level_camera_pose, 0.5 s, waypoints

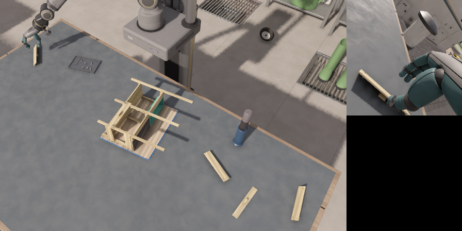R -714 1058 1219, -10 100 -2, -97 -10 -24, 38, tips 13 14 104, 18 64 105, 3 64 105. Base. Camera 1138, 1 81 59, 100 -1 0
R322764555490600498403490476038t500500500i500500500m500500500 B500500500

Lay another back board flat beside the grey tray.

R320779551464593490410463477038
